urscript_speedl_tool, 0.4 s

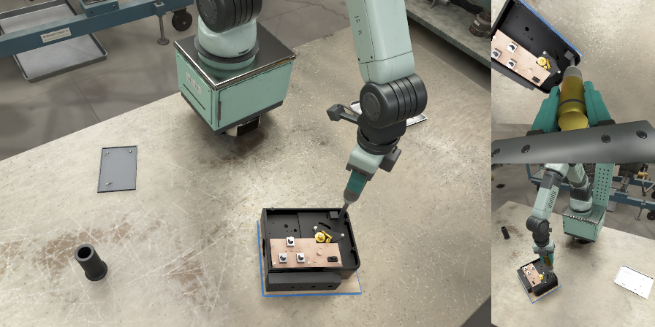R 276 590 420, 11 99 3, 57 -9 82, 33. Camera 829, 6 80 60, 100 -8 0

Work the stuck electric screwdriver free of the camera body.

speedl(in_tool([-0.001, -0.001, -0.001, 0.00, 0.00, 0.00]), a=5)
rq_move(253)
